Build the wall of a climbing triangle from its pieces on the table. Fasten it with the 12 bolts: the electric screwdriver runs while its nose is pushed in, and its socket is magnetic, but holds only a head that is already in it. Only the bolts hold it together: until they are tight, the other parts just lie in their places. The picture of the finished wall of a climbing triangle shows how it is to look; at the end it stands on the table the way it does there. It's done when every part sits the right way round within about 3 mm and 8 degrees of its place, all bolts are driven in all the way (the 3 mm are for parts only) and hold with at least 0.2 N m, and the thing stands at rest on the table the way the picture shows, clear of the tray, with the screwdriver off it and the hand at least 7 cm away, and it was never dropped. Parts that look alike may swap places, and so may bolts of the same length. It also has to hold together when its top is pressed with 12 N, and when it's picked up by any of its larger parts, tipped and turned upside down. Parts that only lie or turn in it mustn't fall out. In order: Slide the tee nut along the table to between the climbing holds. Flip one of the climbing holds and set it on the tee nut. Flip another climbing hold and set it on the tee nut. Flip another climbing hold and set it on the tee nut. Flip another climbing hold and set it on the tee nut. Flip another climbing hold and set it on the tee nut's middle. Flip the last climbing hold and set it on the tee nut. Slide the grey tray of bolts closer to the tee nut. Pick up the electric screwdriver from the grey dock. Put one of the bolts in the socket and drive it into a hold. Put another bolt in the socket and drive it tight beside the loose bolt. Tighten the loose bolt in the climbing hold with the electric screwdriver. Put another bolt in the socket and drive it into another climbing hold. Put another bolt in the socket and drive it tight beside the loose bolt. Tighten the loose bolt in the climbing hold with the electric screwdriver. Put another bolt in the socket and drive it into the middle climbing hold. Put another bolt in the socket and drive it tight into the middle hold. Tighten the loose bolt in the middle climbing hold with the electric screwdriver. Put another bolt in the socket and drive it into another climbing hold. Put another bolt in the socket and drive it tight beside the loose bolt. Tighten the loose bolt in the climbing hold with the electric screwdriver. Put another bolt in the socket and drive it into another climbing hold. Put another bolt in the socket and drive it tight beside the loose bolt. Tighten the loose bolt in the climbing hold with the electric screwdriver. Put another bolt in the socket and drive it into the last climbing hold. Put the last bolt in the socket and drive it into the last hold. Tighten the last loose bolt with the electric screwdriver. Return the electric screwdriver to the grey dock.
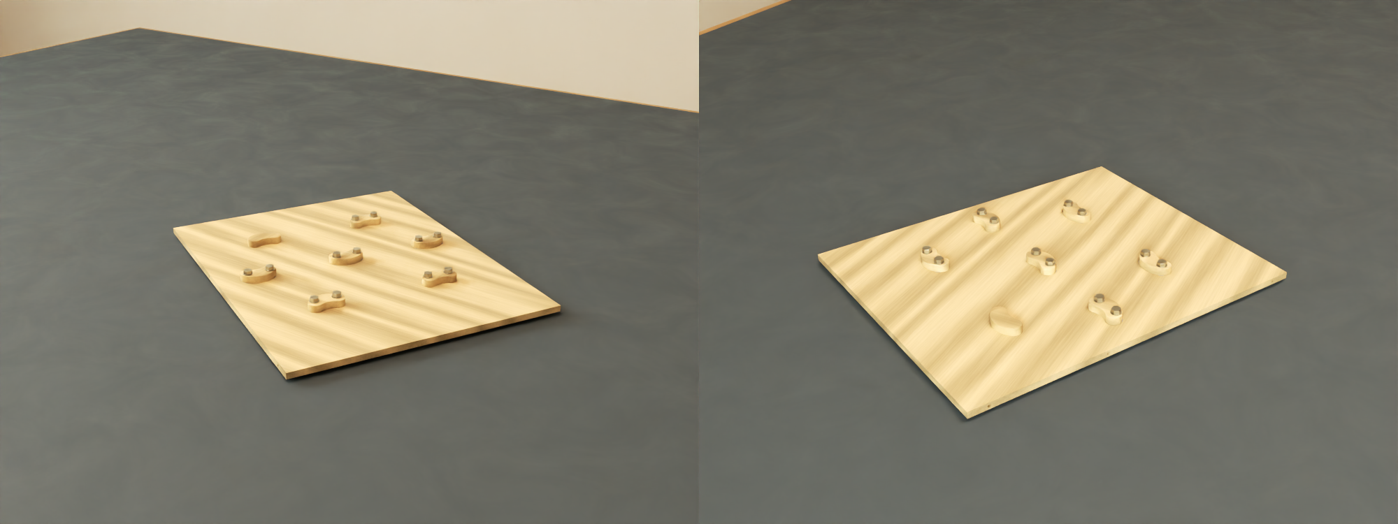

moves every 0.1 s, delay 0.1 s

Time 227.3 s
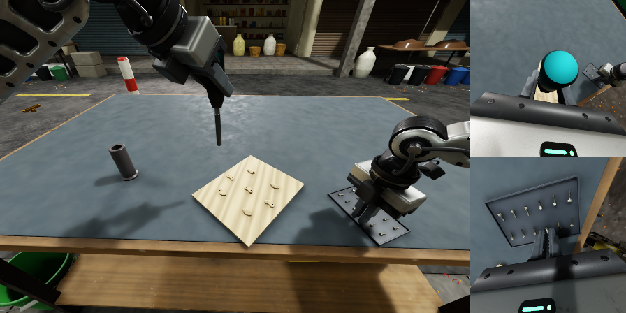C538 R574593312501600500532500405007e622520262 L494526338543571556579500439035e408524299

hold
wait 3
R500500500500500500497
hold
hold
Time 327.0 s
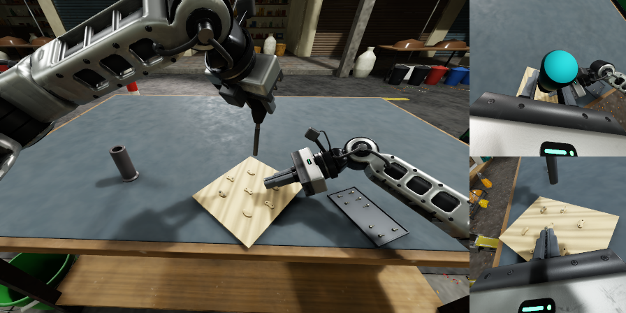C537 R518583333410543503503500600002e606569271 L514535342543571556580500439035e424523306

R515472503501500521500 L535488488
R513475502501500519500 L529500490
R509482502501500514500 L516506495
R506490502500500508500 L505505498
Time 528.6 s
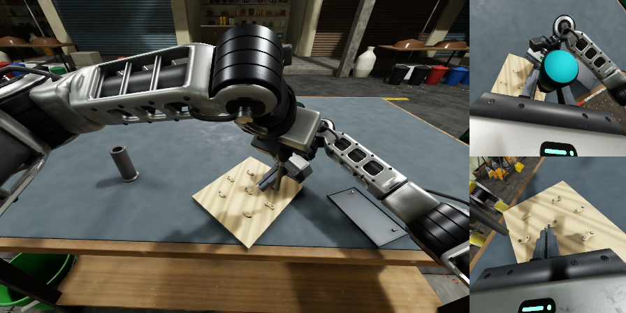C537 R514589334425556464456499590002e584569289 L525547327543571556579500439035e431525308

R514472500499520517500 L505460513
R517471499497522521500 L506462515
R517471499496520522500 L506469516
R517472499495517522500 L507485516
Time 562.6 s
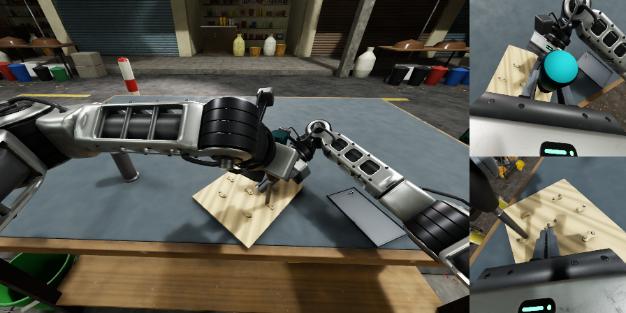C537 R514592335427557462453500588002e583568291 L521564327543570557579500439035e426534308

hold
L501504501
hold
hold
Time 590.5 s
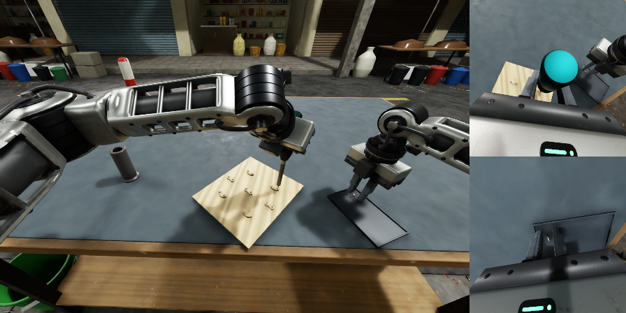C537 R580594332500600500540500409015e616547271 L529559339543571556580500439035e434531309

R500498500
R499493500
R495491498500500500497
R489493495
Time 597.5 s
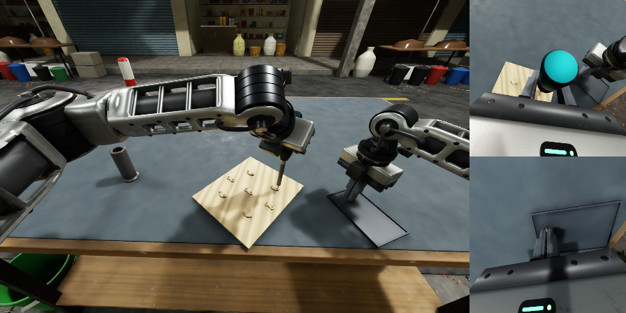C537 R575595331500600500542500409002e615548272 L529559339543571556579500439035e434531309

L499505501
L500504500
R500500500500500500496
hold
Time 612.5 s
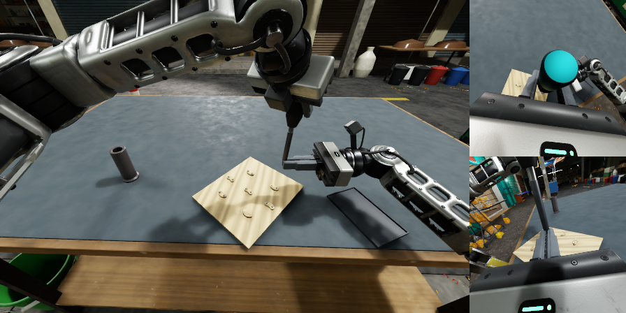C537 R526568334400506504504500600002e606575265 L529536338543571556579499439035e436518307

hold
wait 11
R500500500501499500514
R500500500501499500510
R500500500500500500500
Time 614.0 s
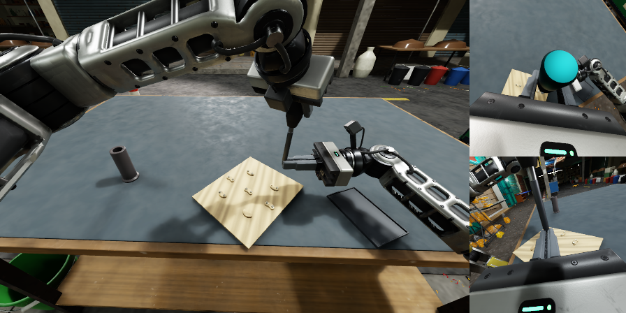C537 R526568335400506503503500600002e605575265 L529536338543571556580500439035e436518307

R500500499
hold
hold
hold
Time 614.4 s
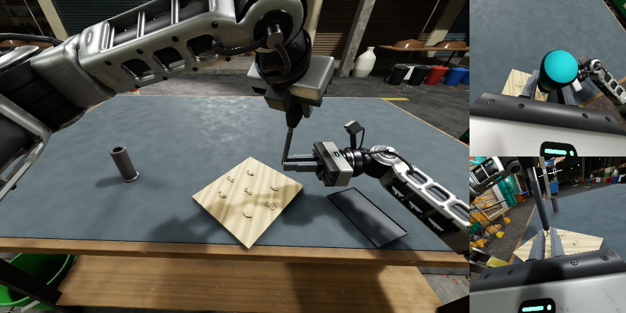C537 R526568334400506504504500600012e605575265 L529537338543571556580500439035e436518307

hold
L500498499
L500494499
L500490499
L500486500
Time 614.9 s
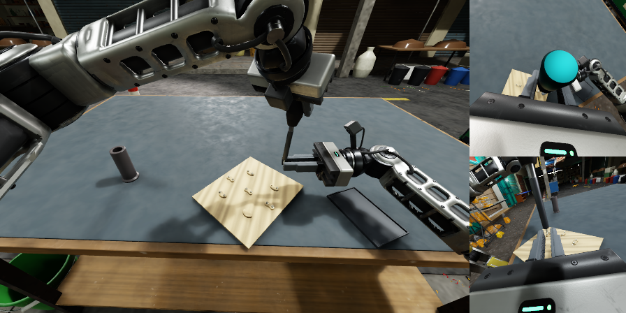C537 R526568334400506504504500600012e605575265 L529535338543571556580500439035e436518307

R501500500 L500486500
R504499500 L500491499
R509499499 L500498500
R517498498 L499506502
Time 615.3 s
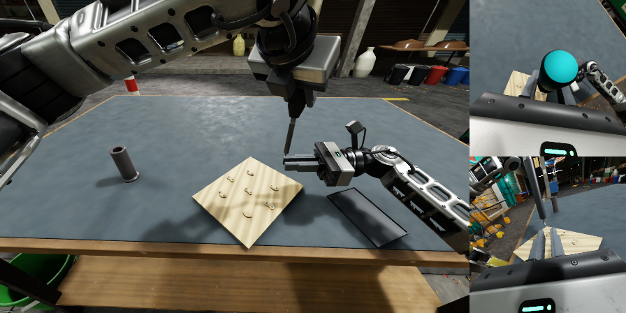C537 R528568334400506504504500600012e606575265 L529531337543571556579500439035e437515307

R523498498 L497516504e496513503
R527498498 L494529506
R528498498 L493538508
R527498499 L493541508
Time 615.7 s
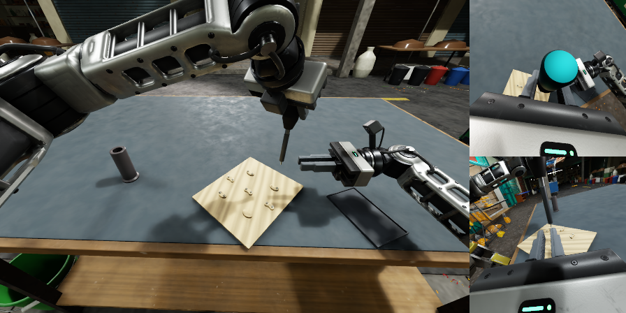C537 R538568334400506504504500600012e609573262 L528541340543570556579500439035e435520308

R523497500 L495538507
R516498500 L497530504
R510498499 L499522501
L499513500
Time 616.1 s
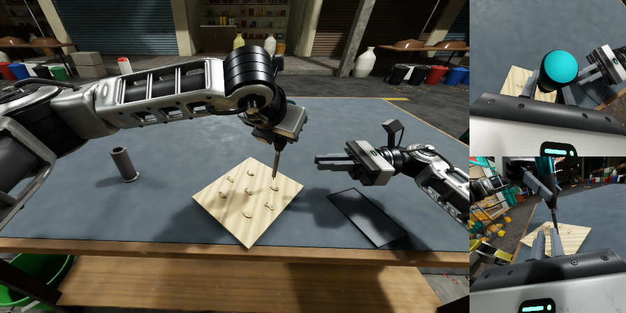C537 R546567334400506504504500600012e611571260 L526556342543570556579500439035e431529308

L499508500
hold
L500500499
hold
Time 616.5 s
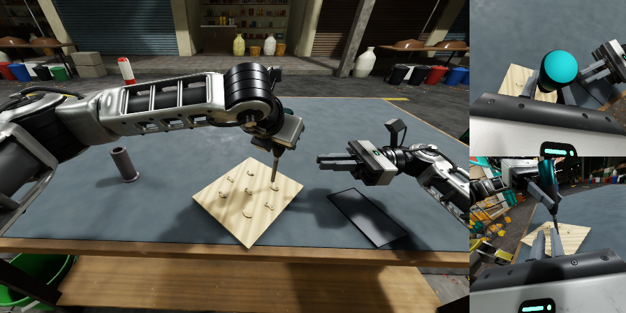C537 R547567333400506504504500600012e612571260 L526559342543571556580500439035e431532308

R500500500
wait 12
R500500500500500500497
R500500500500500500508 L499501499
R500500500500500500497 L499503499
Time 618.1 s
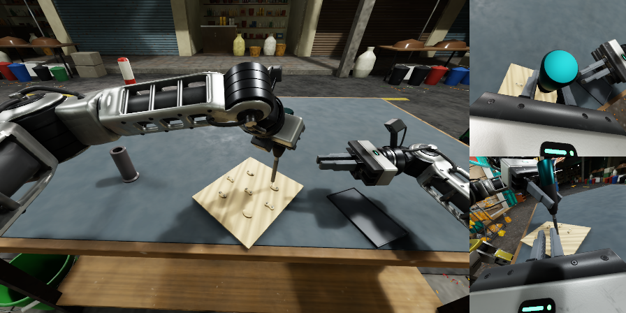C537 R547567333400506504504500600008e612571260 L526559342543571556580500439035e431531308

L500504500
L500504500
hold
hold
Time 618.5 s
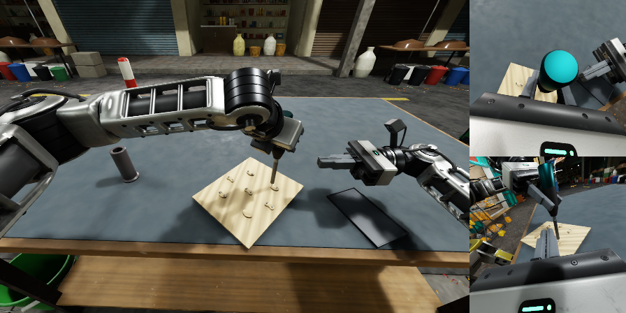C537 R547567333400506504504500600001e612571260 L526561342543571556580500439035e431532308

hold
hold
hold
hold
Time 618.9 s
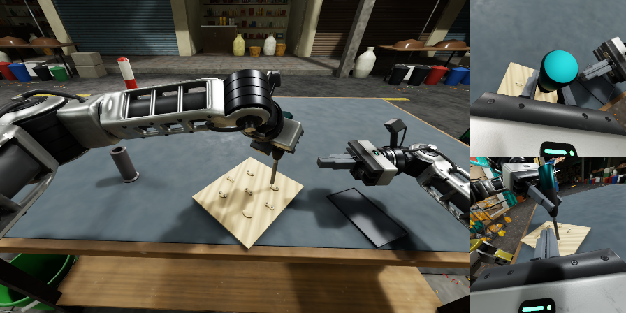C537 R547567333400506504504500600001e612571260 L526561342543571556580500439035e431533308

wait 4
L500500500
hold
L500502499
L500504499
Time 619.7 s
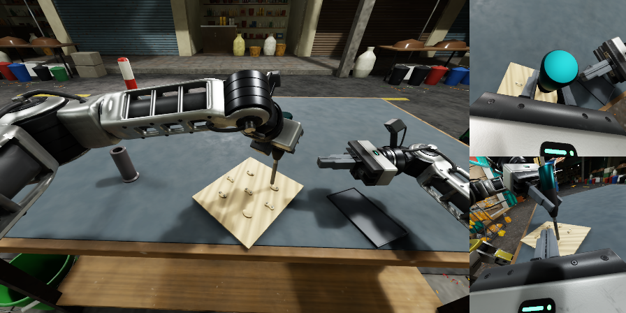C537 R547567333400506504504500600001e612571260 L526561342543571556580500439035e431533308

L500504499
hold
hold
hold
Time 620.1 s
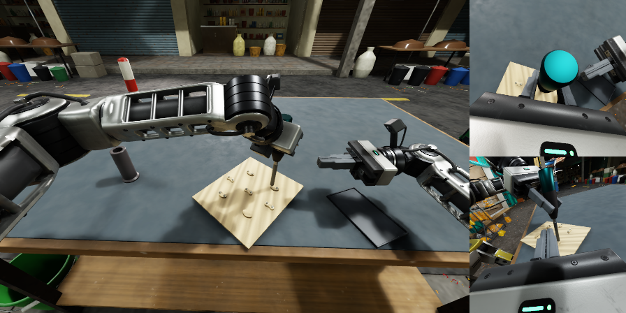C537 R547567333400506504504500600001e612571260 L526562342543570557579500439035e431533308

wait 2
L500500500
L500498500
hold
L501497501
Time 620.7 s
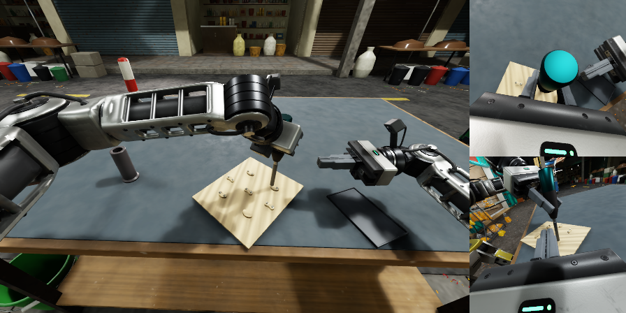C537 R547567333400506504504500600001e612571260 L526562342543571556580500439035e431533308

L501498501
L501501500
L500502500
hold
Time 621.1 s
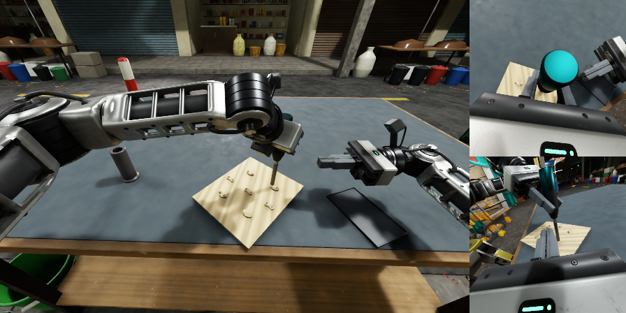C537 R547567333400506504504500600001e612571260 L526562342543571556580500439035e431533308

hold
hold
hold
hold
hold
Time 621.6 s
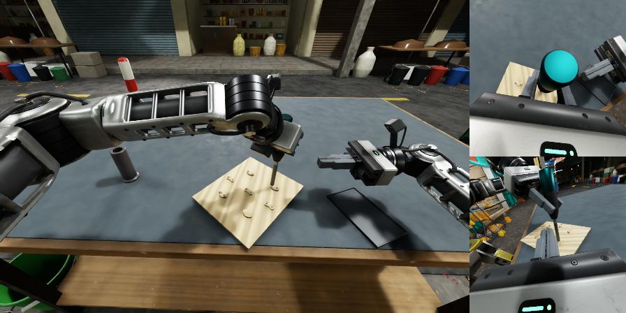C537 R547567333400506504504500600001e612571260 L526562342543571556580500439035e431533308

hold
hold
hold
hold
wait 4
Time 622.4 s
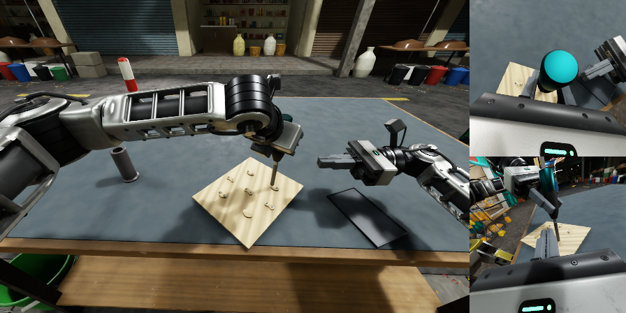C537 R547567333400506504504500600001e612571260 L526562342543570556580500439035e431533308

hold
hold
hold
hold
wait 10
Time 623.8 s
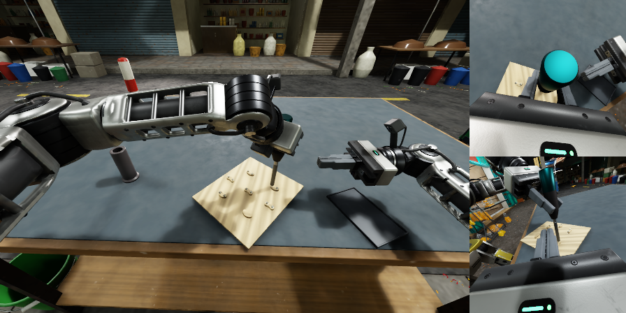C537 R547567333400506504504500600001e612571260 L526562342543570556580500439035e431533308

hold
hold
hold
R499500500
R495504499499501497500 L500502500
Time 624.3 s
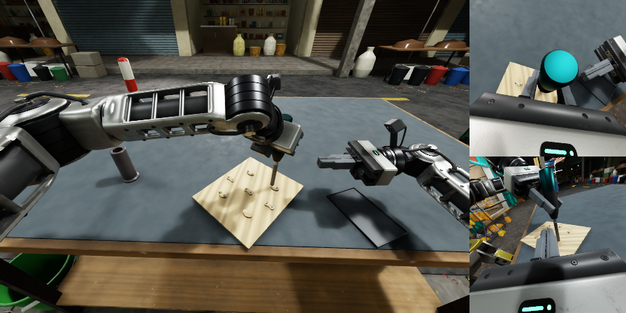C537 R547567333400506504504500600001e612571260 L526562342543570556580500439035e431533308

R489510497498503493500 L500504500
R478518493497507486500 L500505500
R467525490496511480500 L500505500
R462530491496514479500 L500505500
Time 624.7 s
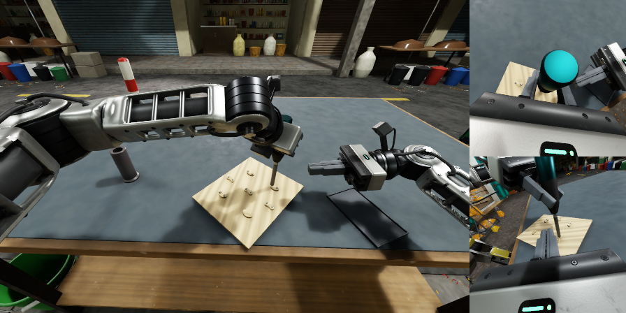C537 R540572331403521510511502599001e614570258 L526563342543570556580500439035e431534308

R463531493497514480500
R469527497499510486500
R475522501500506493500
R483520503500503497500
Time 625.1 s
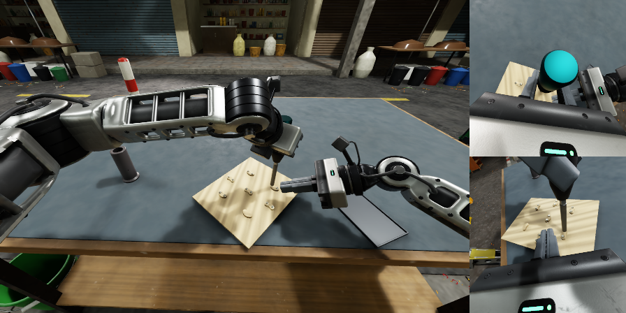C537 R525584329414544525528500596001e616566257 L526563342543570557580500439035e431534309

R489517503
R495514502 L500504500
R499511501
R500508501
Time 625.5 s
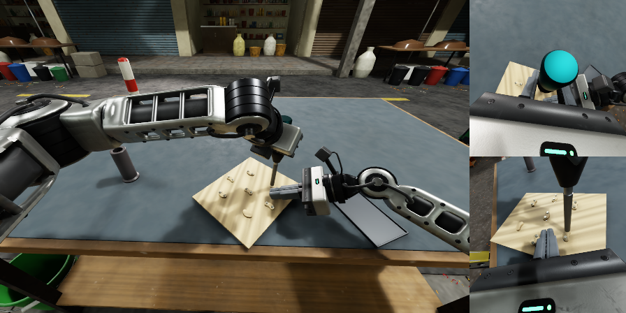C537 R521591330415546526529500596001e613569259 L526563342543570557580500439035e431534309

R500505501 L500505500
hold
hold
hold
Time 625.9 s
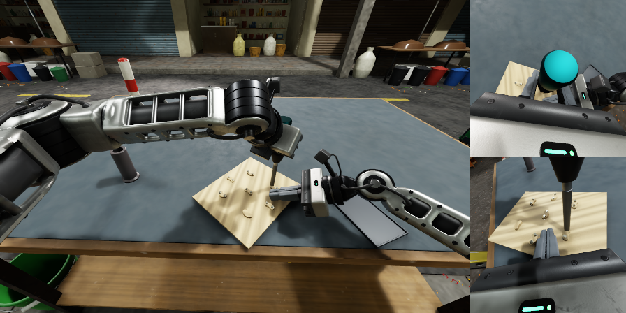C537 R521592330415545527529499596001e613570259 L526563342543570557579500439035e431534309

hold
hold
hold
L500505500
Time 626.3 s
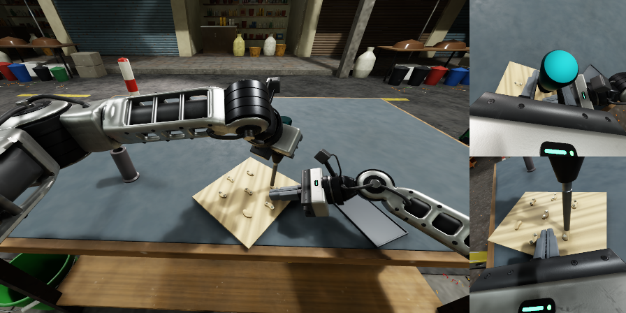C537 R521592330415545527529499596001e613570259 L526563342543570557579500439035e431534309

hold
L500505501
hold
hold
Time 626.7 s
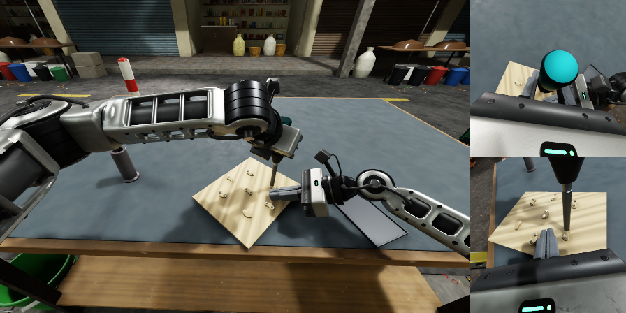C537 R521592330415545527529499596001e613570259 L526563342543570557579500439035e431534309

hold
hold
L500505500
hold
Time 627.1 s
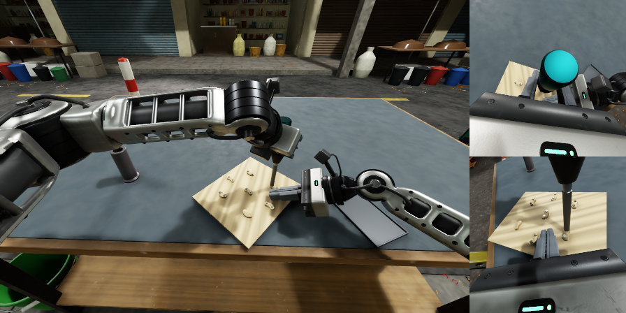C537 R521592330415545527529499596001e613570259 L526564342543570557579500439035e431534309

L501505500
hold
hold
L500505501
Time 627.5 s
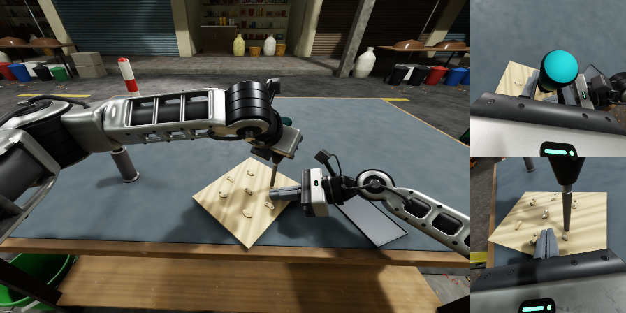C537 R521592330415545527529499596001e613570259 L526564342543570557580500439035e431534309

hold
hold
L501505501
hold
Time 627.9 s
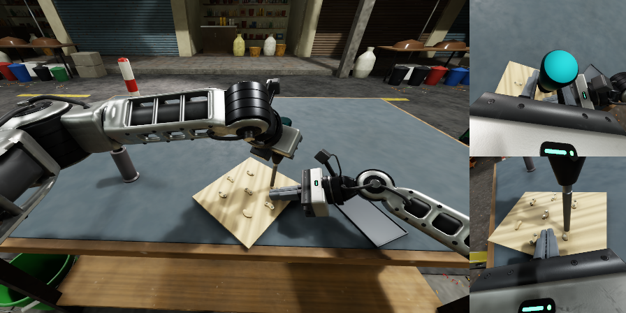C537 R521592330415545527529499596001e613570259 L526564342543570557579500439035e431534309

L500505500
hold
hold
hold
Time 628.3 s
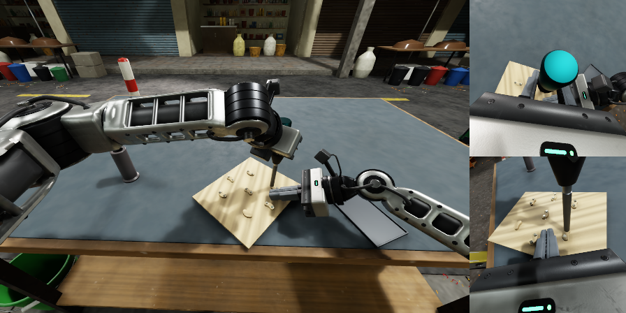C537 R521592330415545527529499596001e613570259 L526564342543570557579500439035e431534309

hold
hold
hold
hold
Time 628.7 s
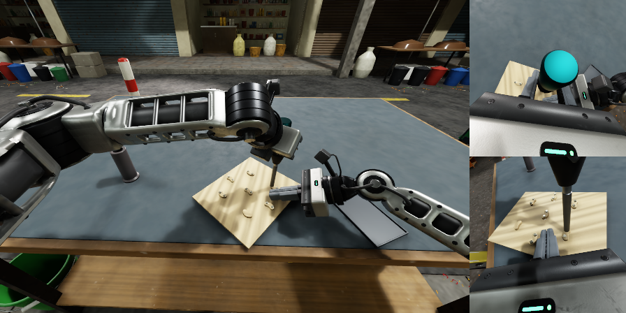C537 R521592330415545527529499596001e613570259 L526564342543570557580500440035e431534309

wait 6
L500503501
L500497501
L502491500
L504490497
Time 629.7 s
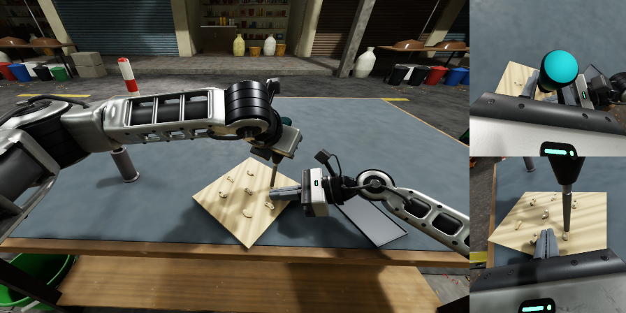C537 R521592330415545527529500596001e613570259 L526563342543570557580500439035e431534309

L507489494
L507496493
L506501494
L503504496
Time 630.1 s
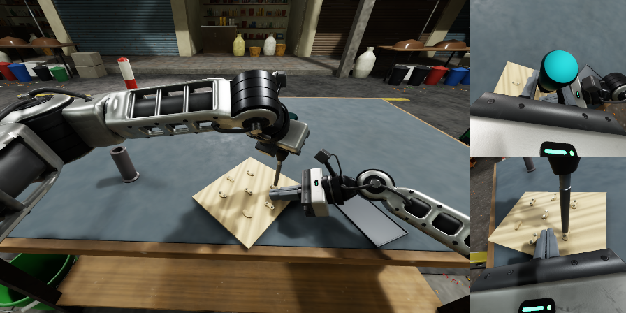C537 R521592330415545527529500596001e613570259 L528561340543571556580500439035e433532309

L501505499
L500505500
L499505500
L499507501
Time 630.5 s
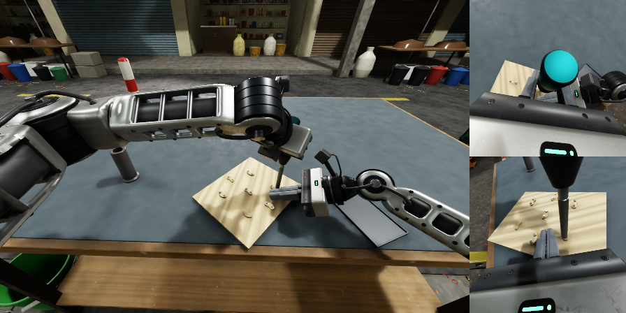C537 R521592330415545527529500596001e613570259 L529562339543570556579500439035e434533309

L499508501
hold
hold
hold
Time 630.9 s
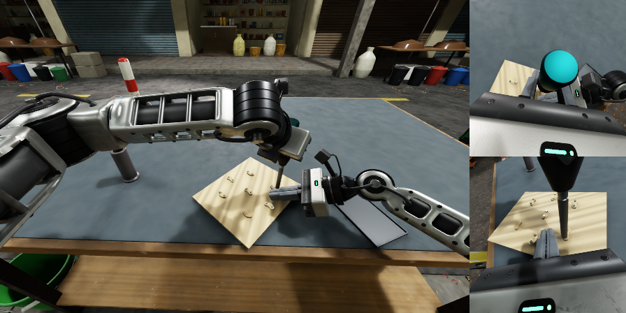C537 R521592330415545527530499596001e613570259 L529563339543570556579500439035e433533309

hold
L500506500
hold
hold
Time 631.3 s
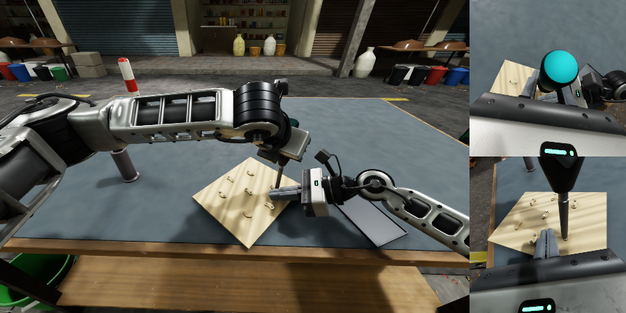C537 R521592330415545527529499596001e613570259 L529563339543570557580500439035e433533309

L500505501
hold
L501505500
hold
